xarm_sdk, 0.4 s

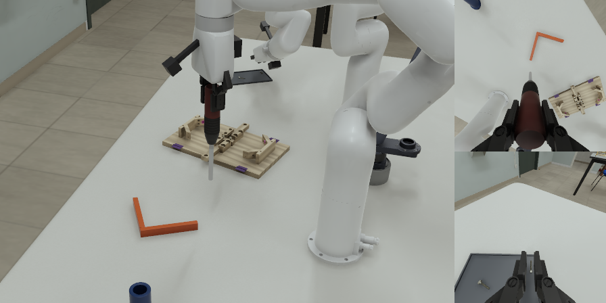R 404 -547 71, 42 -73 -54, -84 -54 7, 11. L 353 334 335, -1 -1 -100, 69 -72 0, 34. Camera 65 1464 896, 19 -84 -51, -97 -24 4
right.set_servo_cartesian([403.6, -547.4, 70.5, 172.4, -57.1, -51.1])
right.set_gripper_position(106)
left.set_servo_cartesian([353.2, 334.3, 335.0, 180.0, 0.4, 43.8])
left.set_gripper_position(323)

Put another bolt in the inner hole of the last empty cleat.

right.set_servo_cartesian([401.4, -549.2, 48.9, 173.8, -57.2, -53.3])
left.set_servo_cartesian([353.1, 334.3, 336.1, 180.0, 0.5, 43.8])
left.set_gripper_position(0)
